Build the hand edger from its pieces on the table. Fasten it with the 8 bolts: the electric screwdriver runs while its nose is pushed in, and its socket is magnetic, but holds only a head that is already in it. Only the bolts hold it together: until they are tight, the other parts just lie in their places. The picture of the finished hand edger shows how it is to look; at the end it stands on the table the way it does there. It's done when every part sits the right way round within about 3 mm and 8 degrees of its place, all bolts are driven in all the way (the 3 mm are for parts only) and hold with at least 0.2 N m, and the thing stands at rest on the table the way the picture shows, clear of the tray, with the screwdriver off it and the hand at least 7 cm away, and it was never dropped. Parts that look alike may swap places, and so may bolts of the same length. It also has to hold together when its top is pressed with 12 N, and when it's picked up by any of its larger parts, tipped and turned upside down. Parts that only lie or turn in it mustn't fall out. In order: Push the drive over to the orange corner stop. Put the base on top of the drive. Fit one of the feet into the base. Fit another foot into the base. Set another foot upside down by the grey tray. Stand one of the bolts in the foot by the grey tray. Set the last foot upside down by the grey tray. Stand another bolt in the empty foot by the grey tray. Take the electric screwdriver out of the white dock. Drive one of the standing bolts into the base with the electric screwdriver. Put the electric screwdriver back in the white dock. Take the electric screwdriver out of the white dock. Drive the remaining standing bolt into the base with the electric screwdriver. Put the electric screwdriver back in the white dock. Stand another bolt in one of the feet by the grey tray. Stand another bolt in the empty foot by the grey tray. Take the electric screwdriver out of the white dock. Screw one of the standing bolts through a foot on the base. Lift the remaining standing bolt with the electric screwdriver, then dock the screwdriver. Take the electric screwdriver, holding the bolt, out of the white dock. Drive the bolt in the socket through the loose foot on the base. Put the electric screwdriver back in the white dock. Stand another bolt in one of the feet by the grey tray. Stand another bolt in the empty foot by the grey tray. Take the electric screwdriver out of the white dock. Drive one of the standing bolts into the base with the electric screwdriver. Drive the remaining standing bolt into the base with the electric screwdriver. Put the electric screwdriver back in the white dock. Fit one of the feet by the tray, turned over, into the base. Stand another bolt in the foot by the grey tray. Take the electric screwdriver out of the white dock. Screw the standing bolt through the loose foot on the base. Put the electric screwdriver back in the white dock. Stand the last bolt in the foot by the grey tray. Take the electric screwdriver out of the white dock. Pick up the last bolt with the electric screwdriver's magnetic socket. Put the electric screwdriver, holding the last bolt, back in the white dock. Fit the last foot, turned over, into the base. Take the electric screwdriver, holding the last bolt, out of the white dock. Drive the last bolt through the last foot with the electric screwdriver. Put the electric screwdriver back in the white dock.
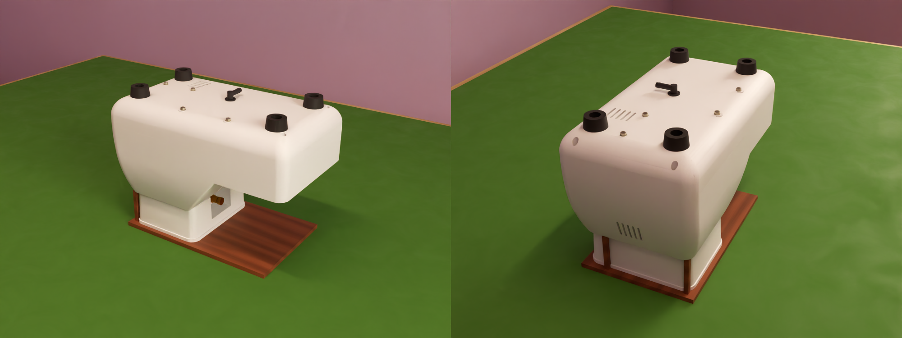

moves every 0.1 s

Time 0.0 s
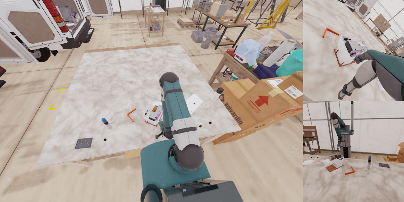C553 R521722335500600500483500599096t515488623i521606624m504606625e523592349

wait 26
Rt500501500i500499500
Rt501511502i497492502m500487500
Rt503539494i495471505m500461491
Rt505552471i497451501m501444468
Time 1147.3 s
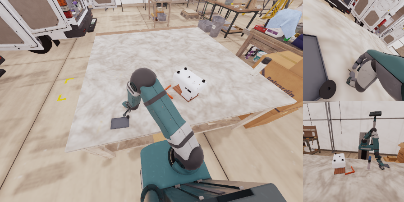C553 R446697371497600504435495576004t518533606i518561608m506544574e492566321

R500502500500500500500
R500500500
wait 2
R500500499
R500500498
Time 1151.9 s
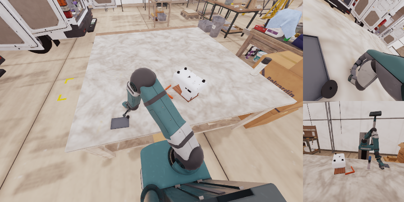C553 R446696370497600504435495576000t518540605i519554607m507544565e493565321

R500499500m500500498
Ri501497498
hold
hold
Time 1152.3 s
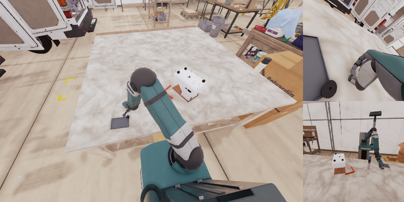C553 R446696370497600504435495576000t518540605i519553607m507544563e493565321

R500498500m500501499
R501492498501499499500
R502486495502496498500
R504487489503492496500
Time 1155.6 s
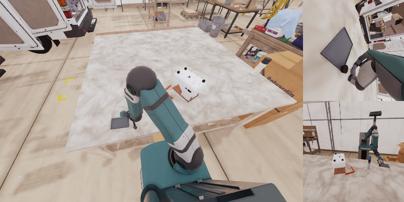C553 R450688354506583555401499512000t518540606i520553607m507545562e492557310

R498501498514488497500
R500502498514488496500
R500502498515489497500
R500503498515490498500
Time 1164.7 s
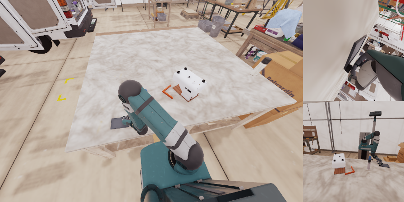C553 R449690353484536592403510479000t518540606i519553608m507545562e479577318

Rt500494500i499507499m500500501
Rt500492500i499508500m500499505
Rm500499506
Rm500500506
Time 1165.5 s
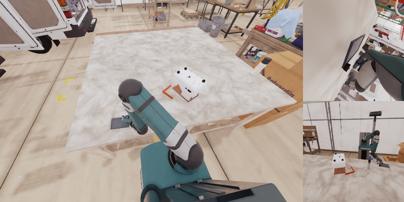C553 R450688353484537592403509479007t518531606i518562608m507544573e481574316

R501495501491504502500
R501497501487506503500
R501497501485507503500
R500497501484507503500
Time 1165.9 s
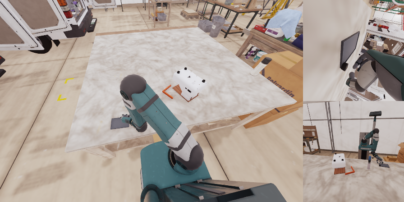C553 R450687353489552585401502486007t518531606i518562608m507543574e484567314

R499497502484508502500
R500498502485508502500t500503499i500497499m500500499
R500498502485509503500t500504499i501496499m500500497
R500498502485510503500t500505498i501496498
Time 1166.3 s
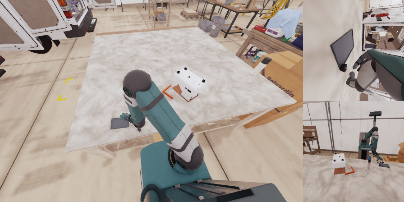C553 R450687354497570572400496499003t518534605i518560607m507543573e489561312

R500498501485510502500t500499501i500501501m499500502
R501498501485510502500m500500502
R501499502486511502500m500500502
R500499503486511502500m500500501
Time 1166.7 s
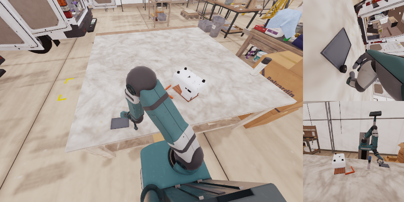C553 R451687354503582557401494513004t518533606i518561608m506543573e492556310

R500498503487511502500
R500497502487511502500
R500498502487512502500t500501500i500499500
R500499503488512502500
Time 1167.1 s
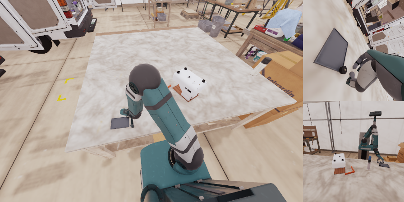C553 R451686354509593536406496533004t518533606i518561608m506543574e495554309

R501499503489511501500
R500499502492508500500
R500499501495505500500
R500500501
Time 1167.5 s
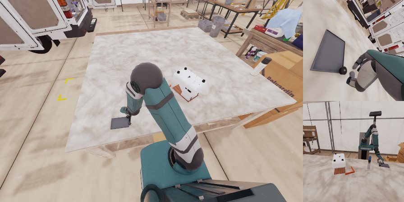C553 R451686354511597522411500545003t518534606i518560608m506543574e496553309

R500500501499501500500t500499500
R500500500
hold
hold
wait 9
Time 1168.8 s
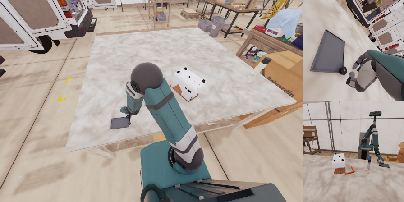C553 R451686354511597521411501546004t518533606i518560608m506543574e496553309

R500496500
R500491500e501492499
R500490500
R500494500e498494502
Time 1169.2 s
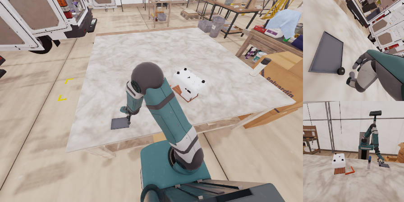C553 R451685354511597521411500546004t518533606i518560608m506543574e497552309

hold
hold
hold
hold
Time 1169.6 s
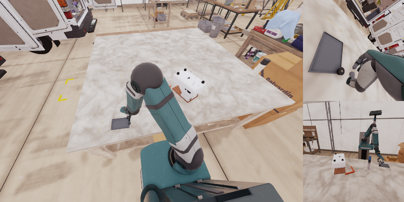C553 R451686354511597521411501546004t518533606i518560608m506543574e496553309

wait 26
Rt500500501i500501501
Rt500496505i499507508m500501506
Rt500484515i499521516m499504524
Rt500468517i501535515m498528544
Rt500465512i504535507m500552542
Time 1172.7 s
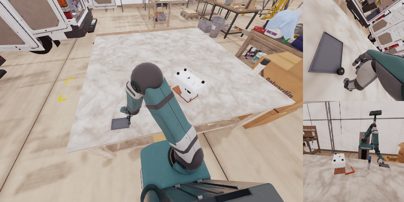C553 R451686354511597521411501546049t518510624i518590626m504557611e496553309

Rt499474503i505520501m501552525
Rt497486499i505508499m502534507
Rt497493498i503503499m501518500
hold
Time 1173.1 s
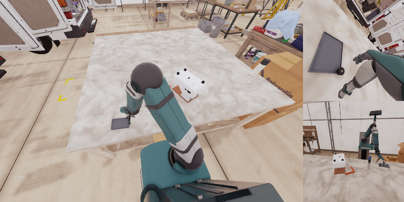C553 R451686354511597521411501546096t515489623i523604625m506604626e496553309

hold
Rt500499500
Rt500501501i501500500m500498500
R504494503500502501500
R508486507499505501500t500503501i500498500m500497500
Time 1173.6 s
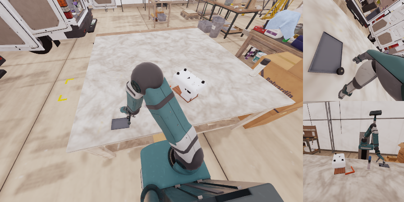C553 R452685355511597521412500547096t515489623i524602626m506605625e497552309

R513476512497508502500t500505501i500497500m500495500
R518469516496511502500t500508501i500498500
R520465518496512502500i500502499m500495500
R521463520496513503500t500504500i500500498m500495500
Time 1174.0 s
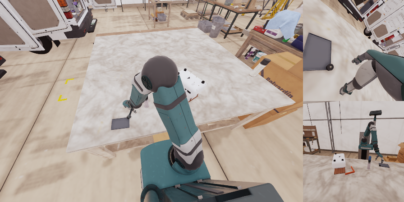C553 R458673361511598515420500559086t515497625i523595627m506600625e507545304

R524464521496514503500t500504500i500497498m500495500
R528466522496515503500t500504500i500506498m500495500
R530468523496515503500t500504500i500510499m500495500
R530469522496515503500t500504500m500495500
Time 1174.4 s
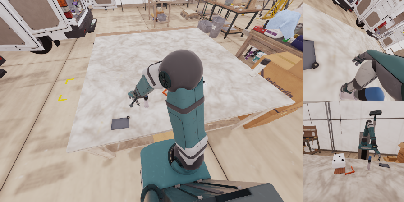C553 R469658369508599506435500576081t515502625i524601625m506593625e518538298

R532470522496515503500t500501500i500497500m500499500
R534471522497515502500t500509501i500490502m500496500
R534472520497514502500t501521499i500485501m500491499
R532473517497514503500t502530497i499483501m500486498
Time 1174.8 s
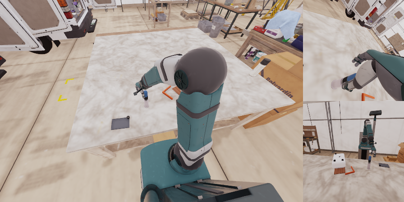C553 R482645377504600500453502588064t515511625i523593627m506588625e525535293

R526478514498511502500t501524496i499486500m500487498
R518484511499507501500t499482500i501502499m500507501
R510492506499504501500
hold
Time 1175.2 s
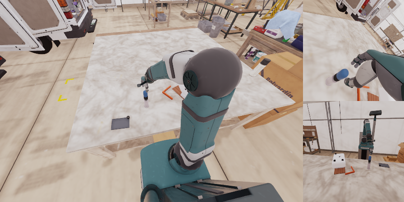C553 R489638381501600497464503593058t515513625i524587626m506586625e529534290

hold
R501500501
hold
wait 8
R500501501500499499500
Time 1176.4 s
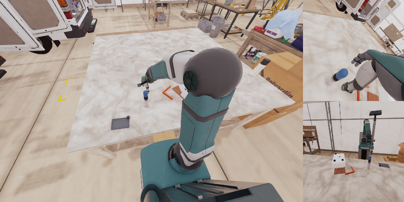C553 R490638381501600497464503593070t515504624i524589626m506589625e529534290

R498506503499497498500
R496514504499495496500
R495524505498493495500
R495531505498493495500
